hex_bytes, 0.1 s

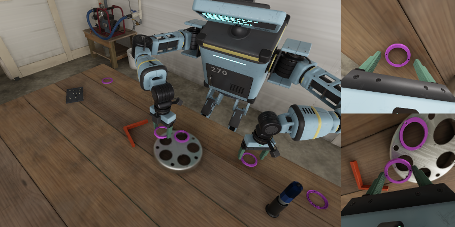R -13 625 582, 0 100 -1, 72 -1 -69, 74. L 387 685 496, 0 100 0, -100 0 -1, 90. Base. Camera 713, 3 67 75, 100 -4 0

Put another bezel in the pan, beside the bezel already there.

80584B8478117FB77B6938007FE8058008008002E9800800800
